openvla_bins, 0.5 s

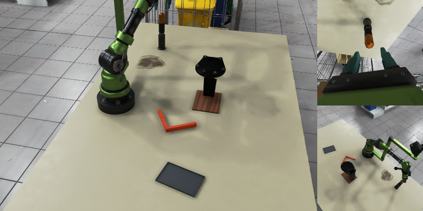R 19 -538 1750, -9 55 83, -96 17 -22, 60. Camera 898, -1 -79 -61

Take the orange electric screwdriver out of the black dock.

124 126 140 133 130 130 163
